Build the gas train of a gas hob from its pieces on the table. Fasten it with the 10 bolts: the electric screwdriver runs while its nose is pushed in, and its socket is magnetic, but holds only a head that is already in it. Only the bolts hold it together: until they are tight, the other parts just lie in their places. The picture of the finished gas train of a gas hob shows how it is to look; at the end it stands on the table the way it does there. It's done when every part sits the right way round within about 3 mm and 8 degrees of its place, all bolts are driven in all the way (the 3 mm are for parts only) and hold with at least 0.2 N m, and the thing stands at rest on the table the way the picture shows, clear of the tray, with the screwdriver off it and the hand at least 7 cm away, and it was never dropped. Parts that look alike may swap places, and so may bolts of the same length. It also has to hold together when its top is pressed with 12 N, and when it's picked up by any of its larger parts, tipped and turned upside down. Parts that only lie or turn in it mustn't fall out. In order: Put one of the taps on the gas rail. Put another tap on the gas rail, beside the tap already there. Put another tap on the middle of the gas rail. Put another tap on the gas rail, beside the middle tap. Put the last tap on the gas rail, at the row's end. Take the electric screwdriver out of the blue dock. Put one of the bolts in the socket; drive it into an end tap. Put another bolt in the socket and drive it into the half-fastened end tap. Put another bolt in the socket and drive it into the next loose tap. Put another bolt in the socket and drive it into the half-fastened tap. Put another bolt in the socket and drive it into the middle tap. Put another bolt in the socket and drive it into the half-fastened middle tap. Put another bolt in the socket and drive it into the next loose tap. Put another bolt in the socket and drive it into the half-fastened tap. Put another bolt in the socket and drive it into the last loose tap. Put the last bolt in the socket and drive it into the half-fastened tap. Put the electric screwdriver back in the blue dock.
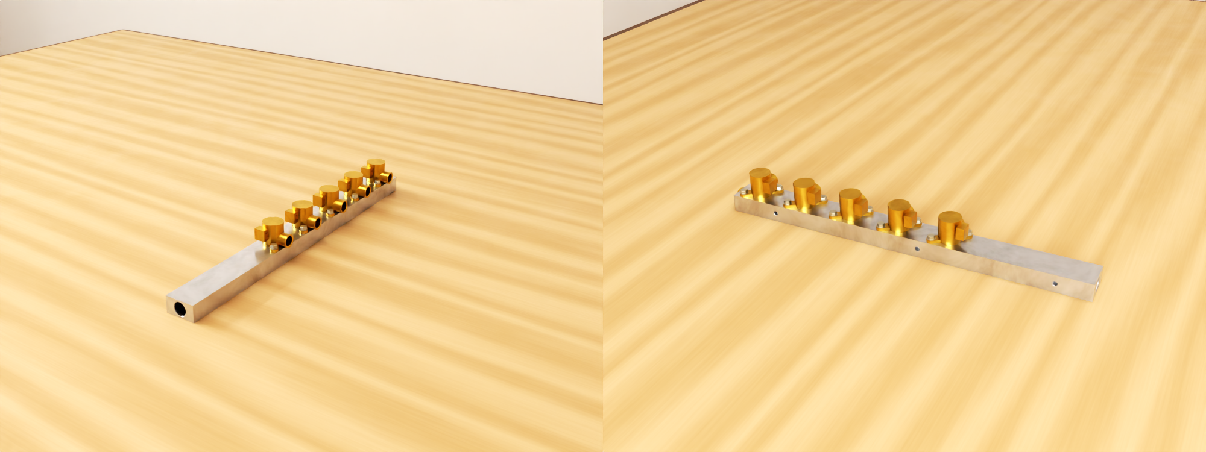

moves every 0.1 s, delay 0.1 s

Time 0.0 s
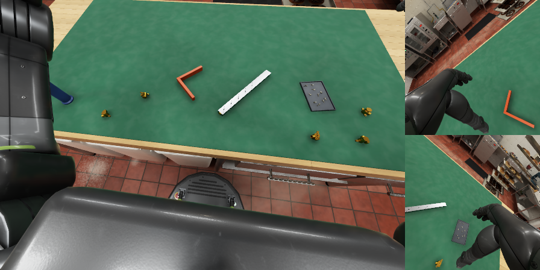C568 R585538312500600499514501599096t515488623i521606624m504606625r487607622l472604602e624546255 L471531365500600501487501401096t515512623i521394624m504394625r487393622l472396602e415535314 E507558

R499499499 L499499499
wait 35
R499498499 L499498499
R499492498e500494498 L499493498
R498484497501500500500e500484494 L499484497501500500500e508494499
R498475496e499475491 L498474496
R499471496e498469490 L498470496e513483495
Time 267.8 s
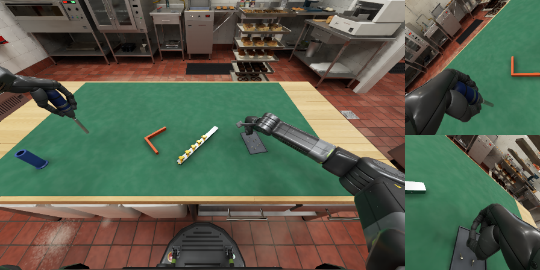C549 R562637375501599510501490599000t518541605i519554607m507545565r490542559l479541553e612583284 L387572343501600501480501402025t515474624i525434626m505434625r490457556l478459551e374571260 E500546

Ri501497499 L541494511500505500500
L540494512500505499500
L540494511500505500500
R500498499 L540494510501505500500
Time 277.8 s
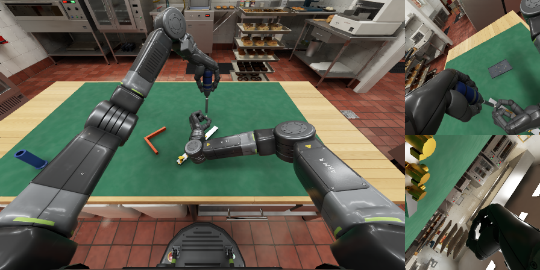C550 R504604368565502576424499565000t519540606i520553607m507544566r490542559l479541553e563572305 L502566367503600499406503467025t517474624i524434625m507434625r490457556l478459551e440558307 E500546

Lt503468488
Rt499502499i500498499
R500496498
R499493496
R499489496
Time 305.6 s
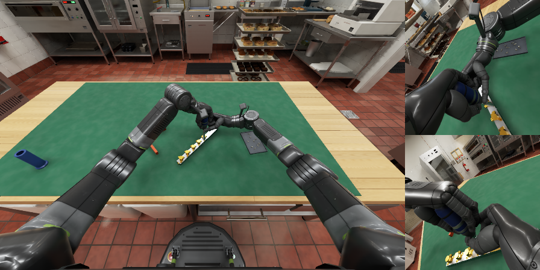C550 R500616359418531451449501586006t515531624i516561625m507545563r490543556l478542551e580594290 L500609360503600502430503429025t516475624i524435625m506434625r490457556l478459551e430594294 E500546

hold
L499511499i498515495
R500499501 Li498516495
hold
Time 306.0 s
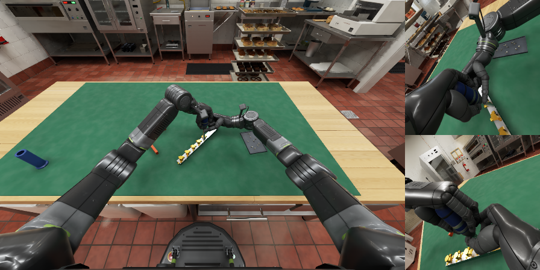C549 R507620365418531452450501586006t515532623i516561625m507545563r490543556l478542551e586597296 L507613366503600502430503429025t516475624i524435625m506435625r490457556l478459551e437597300 E500546

L499511498
L499511498
hold
R500499500 L499512499
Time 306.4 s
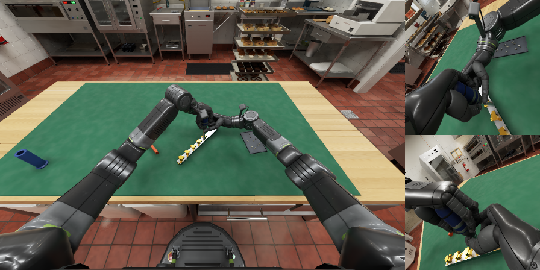C549 R507620365418531452450501586006t515531624i516560625m507545563r490543556l478542551e586597296 L507613366503600502430503429025t516475624i525436625m506435625r490457556l478459551e437597300 E500546

hold
hold
Lm499515494
hold
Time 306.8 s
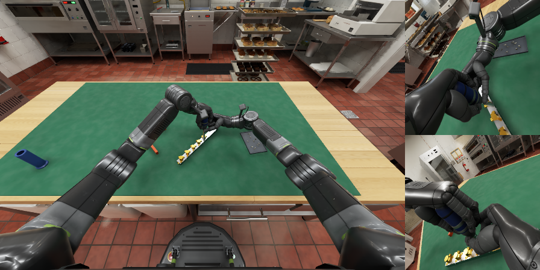C549 R507620365418531452450501586006t515532624i516561625m507545563r490543556l478542551e586597296 L507613366503600502430503429025t516475624i525436625m506435625r490457556l478459551e437597300 E500546

hold
R500499500 L499512498
hold
L499512499
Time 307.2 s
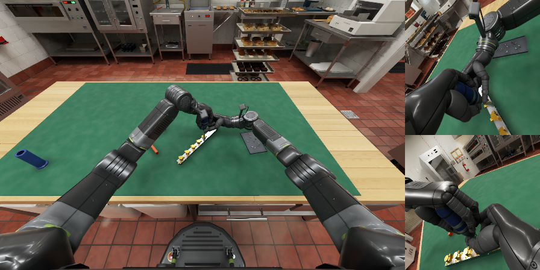C549 R507620365418531452450501586006t515532624i516560625m507545563r490543556l478542551e586597296 L507613366503600502430503429024t516475624i525436625m505435625r490457556l478459551e437597300 E500546

L499512499
hold
L499513498
R500499500
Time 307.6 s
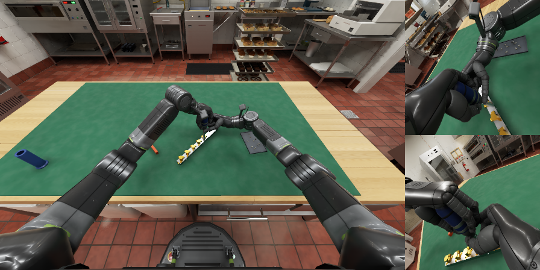C549 R507620365418531452450501586006t515532623i516561625m507545563r490543556l478542551e586597296 L507613366503600501430503429024t516475624i525436625m505435625r490457556l478459551e437597300 E500546

hold
R500499500
hold
R501499501t506530487
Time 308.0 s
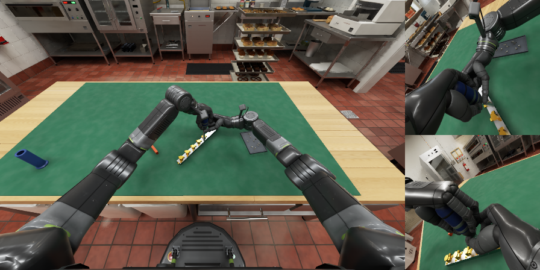C549 R507620365418531451449501586005t513533623i516560625m507545563r490543556l478542551e586597296 L507613366503600502430503429024t520475624i525435625m505436624r490457556l478459551e437597300 E500546

hold
hold
hold
hold
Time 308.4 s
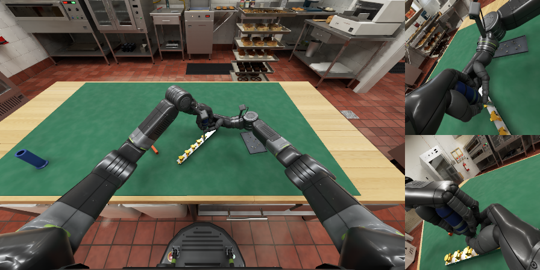C549 R507620365418531452449501586005t514533623i516560625m507545563r490543556l478542551e586597296 L507613366503600502430503429024t519475624i525436625m505436625r490457556l478459551e437597300 E500546

hold
Rt506529487 L499513498
hold
hold
hold
hold
hold
Rt507529488
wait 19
Rt507530487
R501498501 L499510498
R501497500 L499502499
R501496500 L500497499
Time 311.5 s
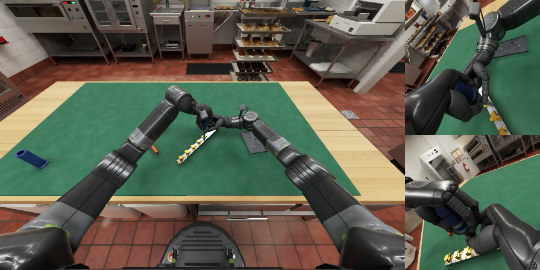C549 R507620365418531452449501586005t515532623i516560625m507545563r490543556l478542551e586598295 L507613366503600502430503429024t518475624i525435625m505436625r490457556l478459551e437597300 E500546

L500497499
hold
Ri506471486
Rt504519494i503482493 L500500498m500515493
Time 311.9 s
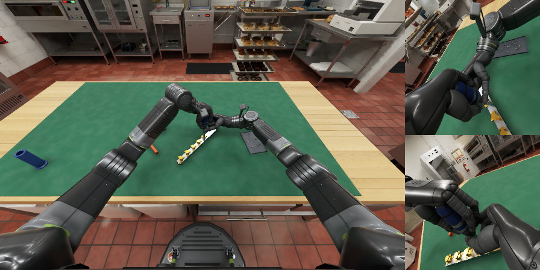C550 R500616359418531451449501586005t515532623i516560625m507545563r490543556l478542551e580594290 L500609360503600501430502429024t518474624i525435625m505435625r490457556l478459551e430593294 E500546

Rt501503499i501497499
Rt500499500i500501500
Rt500499500i500501500
Rt501499500i500501500
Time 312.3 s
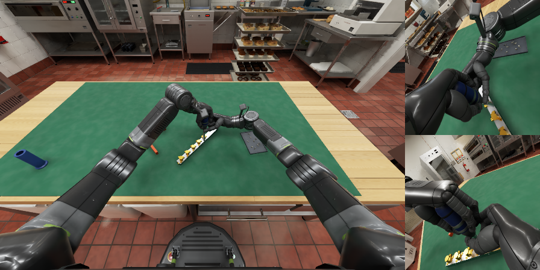C550 R500616359418531451449501586008t515530624i516562625m507545563r490543556l478542551e580594290 L500609360503600501430503429024t518474624i525435625m505435625r490457556l478459551e430593294 E500546

Rt501498500i500502500
Rt500493500i499508500m500499503r500498502l500499501
R500499499t500490500i499511500m500500504r500499504l500499503
Rt500493500i500508500m500500506r500497504l500499503
